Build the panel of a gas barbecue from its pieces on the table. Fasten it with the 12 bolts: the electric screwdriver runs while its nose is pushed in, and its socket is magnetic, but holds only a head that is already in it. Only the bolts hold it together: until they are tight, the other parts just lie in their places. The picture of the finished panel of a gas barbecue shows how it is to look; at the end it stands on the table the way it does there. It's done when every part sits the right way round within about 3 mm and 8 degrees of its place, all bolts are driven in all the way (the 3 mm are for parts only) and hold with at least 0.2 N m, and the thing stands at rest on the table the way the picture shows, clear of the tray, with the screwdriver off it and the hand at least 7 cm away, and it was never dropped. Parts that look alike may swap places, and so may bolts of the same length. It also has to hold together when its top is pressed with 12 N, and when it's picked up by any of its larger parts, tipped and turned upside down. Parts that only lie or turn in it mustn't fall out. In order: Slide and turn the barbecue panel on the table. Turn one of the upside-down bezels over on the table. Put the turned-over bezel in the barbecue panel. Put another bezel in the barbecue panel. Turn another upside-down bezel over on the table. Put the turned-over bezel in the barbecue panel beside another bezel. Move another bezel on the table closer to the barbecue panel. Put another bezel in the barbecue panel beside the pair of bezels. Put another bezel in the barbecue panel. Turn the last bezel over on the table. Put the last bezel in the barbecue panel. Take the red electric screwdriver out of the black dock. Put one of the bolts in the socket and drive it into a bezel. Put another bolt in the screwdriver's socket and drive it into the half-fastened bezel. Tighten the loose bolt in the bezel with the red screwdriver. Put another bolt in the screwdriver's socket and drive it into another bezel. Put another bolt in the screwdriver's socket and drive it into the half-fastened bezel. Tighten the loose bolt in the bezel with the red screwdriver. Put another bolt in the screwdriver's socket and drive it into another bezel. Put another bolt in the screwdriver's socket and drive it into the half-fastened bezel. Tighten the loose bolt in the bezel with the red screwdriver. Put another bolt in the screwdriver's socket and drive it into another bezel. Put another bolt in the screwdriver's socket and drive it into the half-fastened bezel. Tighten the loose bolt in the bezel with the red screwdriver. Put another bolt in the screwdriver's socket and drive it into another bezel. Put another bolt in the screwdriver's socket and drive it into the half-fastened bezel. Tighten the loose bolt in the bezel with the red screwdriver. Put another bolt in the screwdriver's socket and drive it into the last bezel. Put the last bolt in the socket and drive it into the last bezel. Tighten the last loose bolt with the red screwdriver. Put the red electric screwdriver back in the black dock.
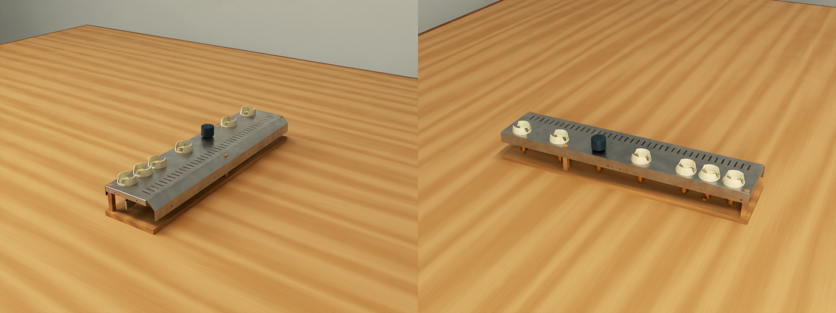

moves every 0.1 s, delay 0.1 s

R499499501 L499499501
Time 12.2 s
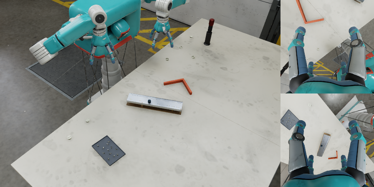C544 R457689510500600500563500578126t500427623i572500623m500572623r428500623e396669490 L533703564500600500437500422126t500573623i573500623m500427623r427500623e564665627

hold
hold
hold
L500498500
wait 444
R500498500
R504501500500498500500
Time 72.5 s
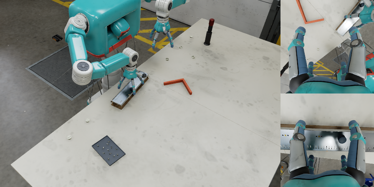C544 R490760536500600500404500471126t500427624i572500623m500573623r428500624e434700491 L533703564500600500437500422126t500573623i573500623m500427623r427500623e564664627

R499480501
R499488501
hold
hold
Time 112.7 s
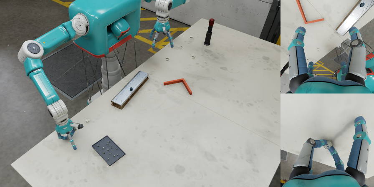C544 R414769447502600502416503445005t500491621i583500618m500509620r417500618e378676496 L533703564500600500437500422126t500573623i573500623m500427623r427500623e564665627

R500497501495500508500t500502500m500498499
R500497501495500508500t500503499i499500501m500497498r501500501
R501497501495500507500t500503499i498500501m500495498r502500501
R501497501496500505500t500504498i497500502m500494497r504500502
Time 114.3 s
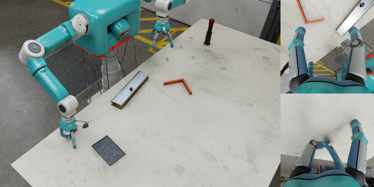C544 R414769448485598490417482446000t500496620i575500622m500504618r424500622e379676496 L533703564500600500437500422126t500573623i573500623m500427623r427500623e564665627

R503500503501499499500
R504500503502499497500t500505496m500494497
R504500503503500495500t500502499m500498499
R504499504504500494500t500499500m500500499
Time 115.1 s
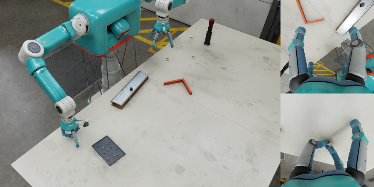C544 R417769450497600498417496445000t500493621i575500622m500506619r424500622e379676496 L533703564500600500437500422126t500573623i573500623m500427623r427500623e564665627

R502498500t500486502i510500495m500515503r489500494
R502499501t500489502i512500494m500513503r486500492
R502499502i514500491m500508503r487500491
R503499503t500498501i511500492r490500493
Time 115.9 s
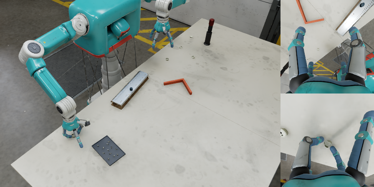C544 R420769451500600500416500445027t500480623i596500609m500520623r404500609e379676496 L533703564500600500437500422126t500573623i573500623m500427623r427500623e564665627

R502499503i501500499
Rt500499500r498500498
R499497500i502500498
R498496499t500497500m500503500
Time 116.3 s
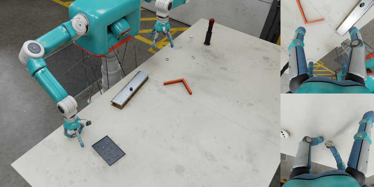C544 R421769452500600500417500445028t500479623i595500610m500521623r406500610e379676496 L533703564500600500437500422126t500573623i573500623m500427623r427500623e564665627

R498489499
R498483499t500497500m500504500
R499482500
R500485500
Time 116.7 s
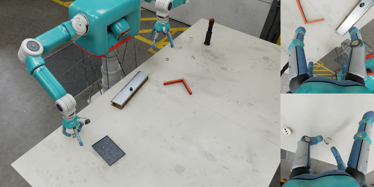C544 R420765451500600500416500445034t500476623i595500610m500524623r406500610e378674497 L533703564500600500437500422126t500573623i573500623m500427623r427500623e564665627

R500491500
hold
R499498501
hold
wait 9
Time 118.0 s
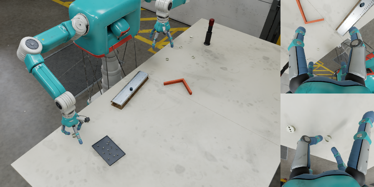C544 R420762451500600500417500445036t500475623i595500610m500525623r406500610e377673497 L533703564500600500437500422126t500573623i573500623m500427623r427500623e564665627

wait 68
Rt500498501m500502501
Rt500486504m500514504
Rt500469504m500531504
Rt500461500m500539500
Rt500467496m500535496
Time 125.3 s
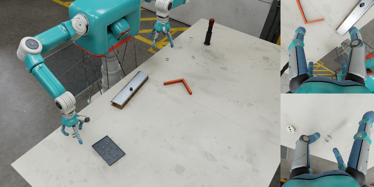C544 R420762451500600500417500445064t500461627i595500610m500538627r405500610e377673497 L533703564500600500437500422126t500573623i573500623m500427623r427500623e564665627

Rt500480495
Rm500510497
hold
hold
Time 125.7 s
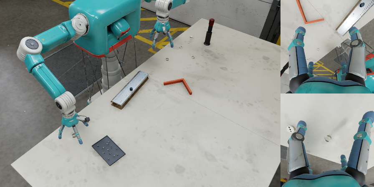C544 R420762451500600500417500445126t500428623i595500610m500572624r405500610e377673497 L533703564500600500437500422126t500573623i573500623m500427623r427500623e564665627

Rt500501500
Rt500501500
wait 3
Rt500504500m500496500r499500499
R499498500500497500500t500506502i501500499m500493503
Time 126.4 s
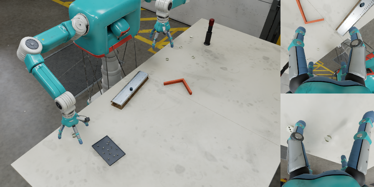C544 R420762451500600500417500445126t500428623i595500610m500572623r405500610e377673497 L533703564500600500437500422126t500573623i573500623m500427623r427500623e564665627

R499498500500492500500t500510503i498500501m500486504r502500501
R499498500500486500500t500515503i496500504m500478504r504500503
R499499501500480500500t500510501i494500505m500484502r506500505
R499499501500475500500t500510501i495500504m500485501r504500503
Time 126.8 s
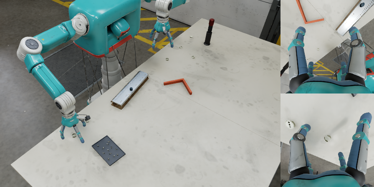C544 R420762451500600500426500432100t500442626i591500613m500555627r411500614e377673497 L533703564500600500437500422126t500573623i573500623m500427623r427500623e564665627

R499499500500471500500t500504499i495500504m500495499r503500502
R499499500500470500500t500507499m500491498
R499499500500470500500t500504499i497500502m500496498r503500502
R498499499500470500500t500511497m500489496r503500502
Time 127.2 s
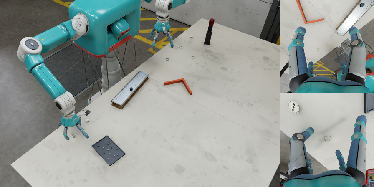C544 R420763451500600500462500408080t500450625i586500617m500543626r415500617e377673497 L533703564500600500437500422126t500573623i573500623m500427623r427500623e564665627

R498499499500471500500t500515496i498500501m500487495r504500502
R498499500500474500500t500517496m500484494r502500501
R498499500500478500500t500516496i498500501m500484495r501500501
R499499500500485500500t500511496i497500501m500488496r502500501
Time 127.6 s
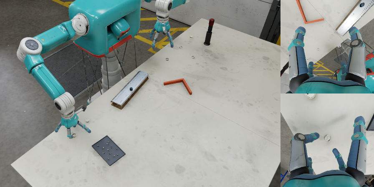C544 R419763451500600500502500400048t500467621i583500618m500528621r418500619e377673497 L533703564500600500437500422126t500573623i573500623m500427623r427500623e564665627

R499499500500491500500i497500502m500493497r501500501
R499498500t500505496i497500502m500490489r499500499
Rt500498496i515500489m500504493r485500488
Rt500500495
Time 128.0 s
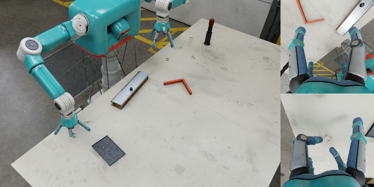C544 R419763451499600500514500401025t500477617i581500620m500515613r418500619e377674497 L533703564500600500437500422126t500573623i573500623m500427623r427500623e564665627

Rt500500495r486500489
Rt500501497i506500495
hold
Rt500499501r498500498
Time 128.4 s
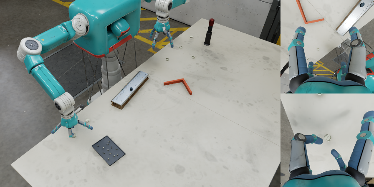C544 R419763451499600500514500401034t500476611i596500609m500523611r405500609e377674497 L533703564500600500437500422126t500573623i573500623m500427623r427500623e564665627

Rt500500499
Rt500500499
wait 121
R500502500
R500506500
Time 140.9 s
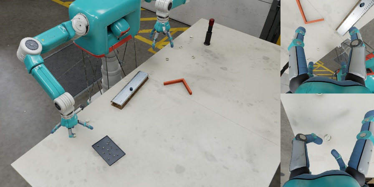C544 R419763451499600500514500401034t500476611i596500608m500524611r404500608e377674497 L533703564500600500437500422126t500573623i573500623m500427623r427500623e564665627

R500512500
R500517500
R500517500
R500513500e505505497
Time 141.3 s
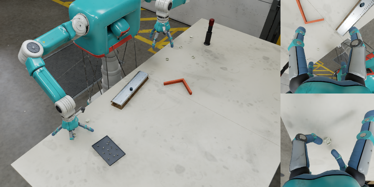C544 R420769451499600500514500401034t500476611i596500608m500524611r404500608e378677496 L533703564500600500437500422126t500573623i573500623m500427623r427500623e564665627

R500509501
R500505501
R499503501
Rt500500501
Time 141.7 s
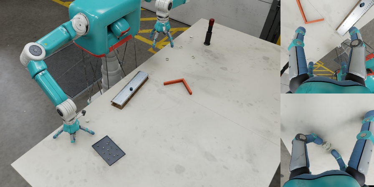C544 R420773450500600500514500401034t500476610i596500608m500524610r404500608e380679495 L533703564500600500437500422126t500573623i573500623m500427623r427500623e564664627

Rt500504501m500496501
hold
Rt500509501m500494501
Rt500501500i499500501m500498499r501500501
Rt500501499i495500504m500496498r505500504
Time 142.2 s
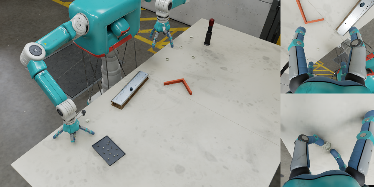C544 R420773450500600500514500401025t500482610i596500608m500520610r404500608e380679495 L533703564500600500437500422126t500573623i573500623m500427623r427500623e564664627

Rt500500499m500496498
Ri495500504r505500504
Ri495500504m500498500r505500504
Rt500501501
Rr505500504
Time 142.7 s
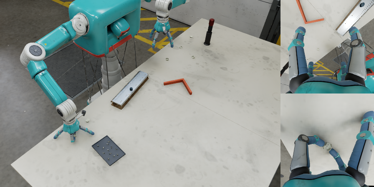C544 R420773450500600500514500401021t500482609i594500610m500516609r406500611e380679495 L533703564500600500437500422126t500573623i573500623m500427623r427500623e564664627

Ri495500504m500499500
Rt500501500r505500504
Ri495500504m500498500
hold
Rt500501500
Rt500502500
hold
R499500501
Rm500498499r505500504
R499499501i495500504
Rr505500504
Ri495500504r505500504
Ri495500504r505500504
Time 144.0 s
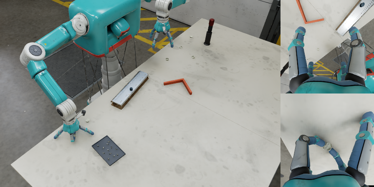C544 R420773450500600500514500401019t500483610i593500611m500515609r407500612e380679495 L533703564500600500437500422126t500573623i573500623m500427623r427500623e564664627

hold
Rr504500503
Ri495500504
hold
hold
hold
Rr505500503
hold
Rr505500504
Rr505500504
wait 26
Rt500502499
hold
hold
R500499501
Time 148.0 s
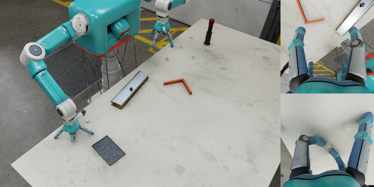C544 R420773450499600500514500401019t500484610i593500611m500516609r409500613e380679495 L533703564500600500437500422126t500573623i573500623m500427623r427500623e564664627

R500497500
R500495501m500497499
R501490502500499499500
R505485505500498499500i497500502r503500502
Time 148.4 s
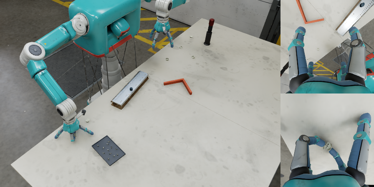C544 R420772451500600500514500401019t500484610i590500614m500516610r412500615e380678495 L533703564500600500437500422126t500573623i573500623m500427623r427500623e564664627

R511482510500497500500i498500502r503500502
R518481517500495500500i498500501
R525482524500492500500i498500501r502500501
R530484529500491500500
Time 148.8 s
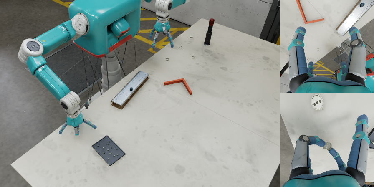C544 R426765456500600500520500402019t500484610i587500616m500516610r414500617e378675496 L533703564500600500437500422126t500573623i573500623m500427623r427500623e564664627

R533486531500490500500i497500502r501500501
R533489532501490500500i497500502r502500501
R534489532501490500500r502500501
R535490533500490500500r500500499
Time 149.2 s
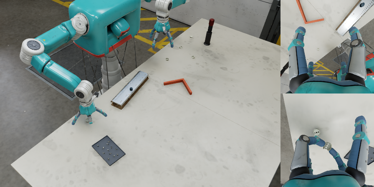C544 R440760470500600500535500406019t500484610i584500618m500516610r417500618e380674495 L533703564500600500437500422126t500573623i573500623m500427623r427500623e564664627

R535491534500490500500r500500499
R535493534500490500500t500502500e521508491
R535495534500490500500
R536496534500490500500r500500501
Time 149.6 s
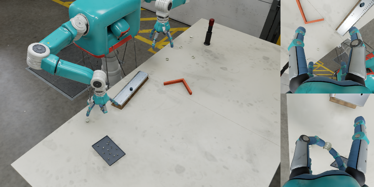C544 R456757484499600500549500413018t500484610i583500618m500515610r417500618e388677492 L533703564500600500437500422126t500573623i573500623m500427623r427500623e564665627

R535496532501490500500m500496499
R533498530501490499500
R529499526500492499500t500503498m500496498
R522500521500494500500
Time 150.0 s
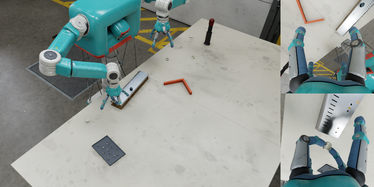C544 R471757498500600501561501421018t500484611i583500618m500515610r417500618e400683488 L533703564500600500437500422126t500573623i573500623m500427623r427500623e564665627

R514500515500496500500
R508500508500497500500
R503499503
hold
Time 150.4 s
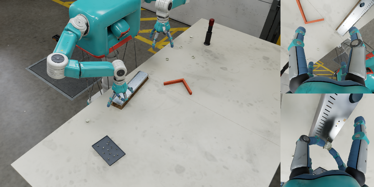C544 R477757503499600500566501425018t500484611i583500618m500515610r417500619e408687487 L533703564500600500437500422126t500573623i573500623m500427623r427500623e564665627

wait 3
R499498501
Rt500503499
hold
hold
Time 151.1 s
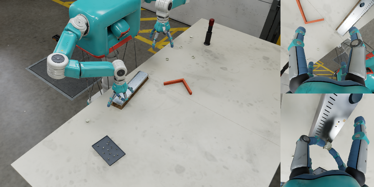C544 R477757503499600501566501425017t500484611i583500618m500515610r417500619e409687487 L533703564500600500437500422126t500573623i573500623m500427623r427500623e564665627

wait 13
Rt500503498
hold
hold
hold
hold
hold
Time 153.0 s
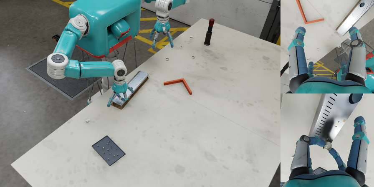C544 R477757503499600501566501425017t500485611i583500618m500515610r417500619e409687487 L533703564500600500437500422126t500573623i573500623m500427623r427500623e564665627

hold
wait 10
Rm500497499
hold
hold
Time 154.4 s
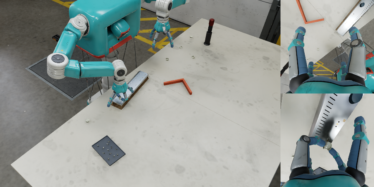C544 R477757503499600501566501425017t500485611i583500618m500515610r417500619e409687487 L533703564500600500437500422126t500573623i573500623m500427623r427500623e564665627

Rm500496498
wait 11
Rt500502499r500500499
R500501500i501500499m500497498r499500499
R500504500500501500500i502500499m500497499r497500498
R500508501500502500500t500501499i503500498m500498499r496500498
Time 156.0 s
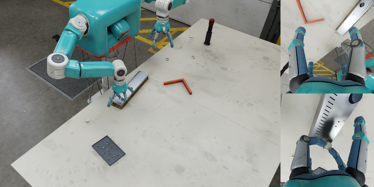C544 R477758503499600501566501425017t500485611i583500618m500515611r418500618e409687487 L533703564500600500437500422126t500573623i573500623m500427623r427500623e564665627

R500509502i504500497r496500498
R499508501499501500500r496500498
R499505501t500501500i504500498r497500498
R500502501i503500498r497500498
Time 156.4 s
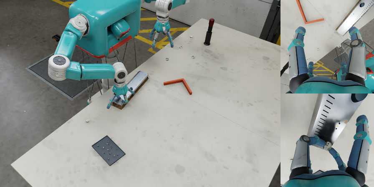C544 R477762504499600500564500423018t500484611i587500616m500515611r412500615e410689487 L533703564500600500437500422126t500573623i573500623m500427623r427500623e564665627

R500500500r496500497
Ri501500499
hold
Ri501500499
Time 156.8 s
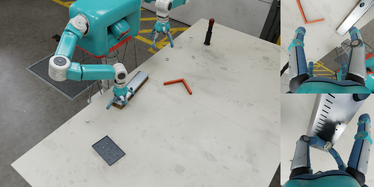C544 R477763504499600500564500423018t500484611i590500614m500515611r408500613e410690487 L533703564500600500437500422126t500573623i573500623m500427623r427500623e564665627

Ri501500499
hold
hold
Rm500499499
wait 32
Rm500498500
hold
hold
hold
hold
hold
hold
hold
hold
hold
hold
Rm500498499
hold
hold
hold
hold
hold
hold
hold
hold
hold
hold
hold
hold
hold
hold
hold
hold
hold
hold
hold
hold
hold
hold
hold
hold
hold
hold
hold
hold
hold
Rm500498498
hold
hold
Rm500498499
hold
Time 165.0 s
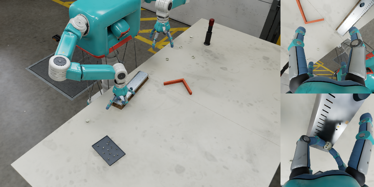C544 R477763504499600500564500423018t500484611i591500613m500516611r407500612e410690487 L533703564500600500437500422126t500573623i573500623m500427623r427500623e564665627

hold
hold
hold
hold
hold
hold
hold
hold
hold
hold
hold
hold
hold
hold
hold
hold
hold
hold
hold
hold
hold
hold
hold
hold
hold
hold
hold
hold
hold
hold
hold
hold
hold
hold
hold
hold
hold
hold
hold
hold
hold
hold
hold
hold
Rm500498500
hold
hold
hold
hold
hold
hold
Rm500498499
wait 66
Li505500498r495500498
Li512500494r488500494
Li516500491r484500491
hold
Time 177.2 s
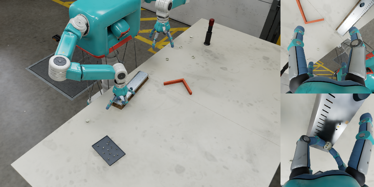C544 R477763504499600500564500423018t500484611i591500613m500516611r407500612e410690487 L533703564500600500437500422126t500573623i577500621m500427623r423500621e564665627

Li511500492r489500492
Li509500493r491500493
hold
hold
